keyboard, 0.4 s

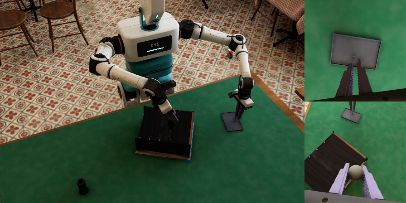R 84 1094 975, 38 91 15, 37 0 -93, 33. L 495 1355 1213, 0 100 0, -40 0 92, 12. Base. Camera 2160, -1 71 70, 100 2 0

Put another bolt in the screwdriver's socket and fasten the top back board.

R> a2 f3 s1 x33 L> a4 f3 s2
